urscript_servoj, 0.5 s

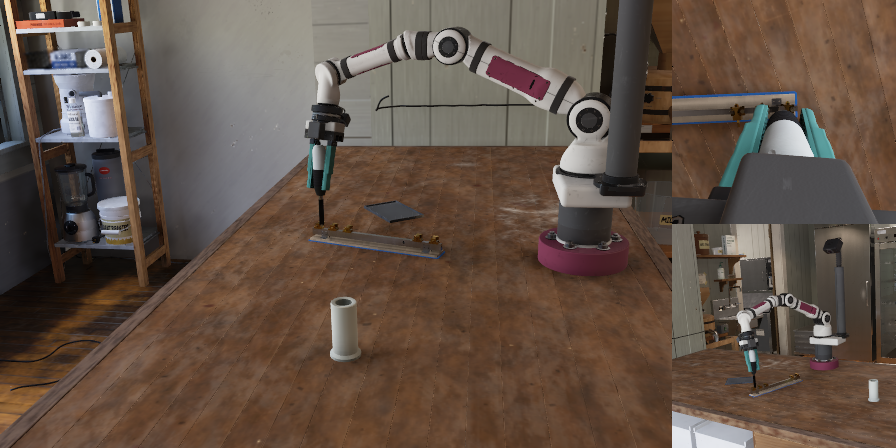R joints 15 58 50 -8 83 -110, 556 -81 132, 11 24 -96, 91 -41 0, 30. Camera 206 1356 516, 20 -93 -31, -98 -20 -4
servoj([0.2567, 1.0157, 0.8648, -0.1412, 1.4501, -1.9161])
rq_move(159)

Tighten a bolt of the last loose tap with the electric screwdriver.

servoj([0.2561, 1.0285, 0.8574, -0.1469, 1.4496, -1.9149])
rq_move(255)
